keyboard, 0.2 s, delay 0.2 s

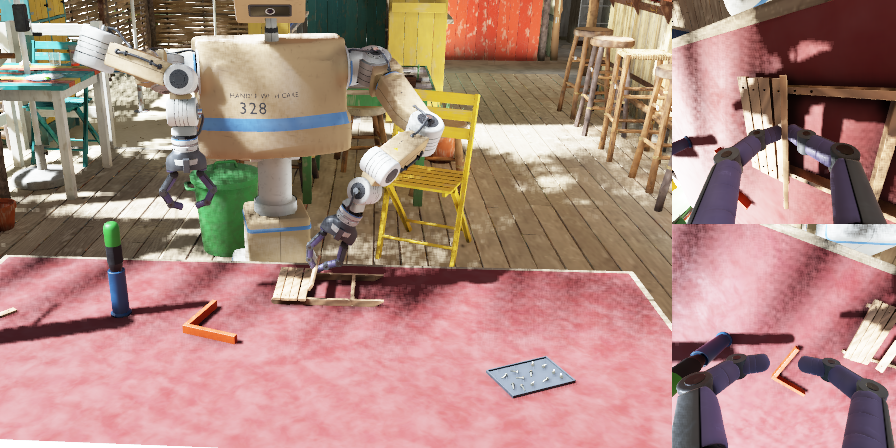R -345 607 1601, 0 100 -1, 98 0 20, 27, tips 0 -22 130, 0 21 130. L -46 773 1639, -50 87 3, 86 50 -5, 0, tips 0 9 144, 0 -8 143. Base. Camera 828, 0 37 93, 100 0 0

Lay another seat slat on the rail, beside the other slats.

R> x1 L> f12 s2 index 0 -1 1
